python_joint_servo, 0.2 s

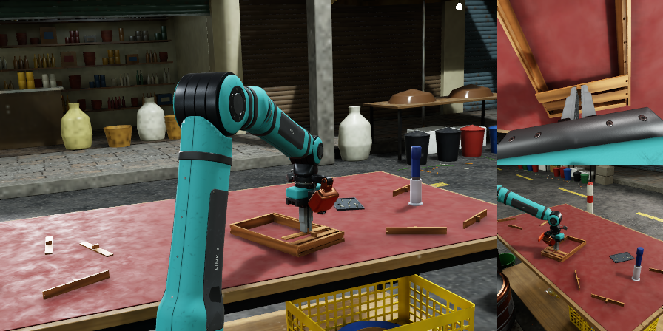R joints 56 11 102 1 68 116, 440 -565 51, 0 3 -100, 13 -99 -3, 7. Base. Camera -815 353 532, 85 -50 -19, -51 -86 -5
arm.servo_j([0.986, 0.197, 1.782, 0.012, 1.185, 2.021])
arm.gripper.move(0.007)
base.move(0.000, 0.000, 0.000)

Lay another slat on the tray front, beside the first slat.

arm.servo_j([0.985, 0.201, 1.782, 0.008, 1.175, 2.023])
arm.gripper.move(0.000)
